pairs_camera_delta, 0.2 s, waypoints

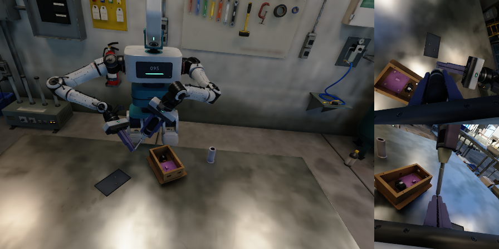R -272 120 1040, 60 79 -15, -47 19 -86, 2. L -187 36 976, -57 68 46, -79 -60 -10, 34. Base. Camera 855, 9 -83 -56

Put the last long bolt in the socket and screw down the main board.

R: position x=-1 y=-2 z=+2 rotation rx=+0.0 ry=+0.0 rz=+0.0 grip=-2 | L: position x=+0 y=-1 z=+0 rotation rx=+0.0 ry=-0.1 rz=+0.1 grip=-10 | base forward=+0 left=+0 turn_left=+0.0
